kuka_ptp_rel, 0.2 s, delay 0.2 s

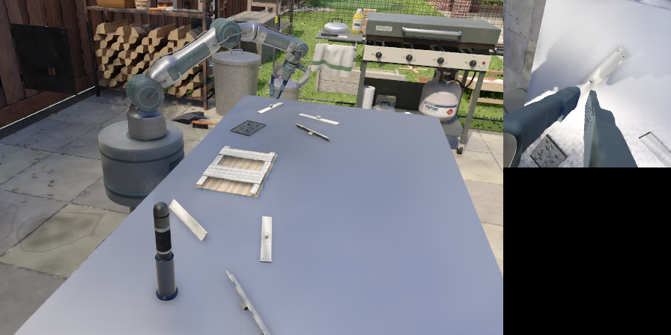R joints -44 53 56 12 87 125, 463 490 68, -34 -4 -94, 93 10 -34, 13. Torso joints 6. Base. Camera 828 -1430 668, -21 87 -45, 97 26 4

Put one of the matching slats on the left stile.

PTP_REL {A1 -1.07, A2 -1.48, A3 1.89, A4 -2.35, A5 -1.78, A6 -6.60}
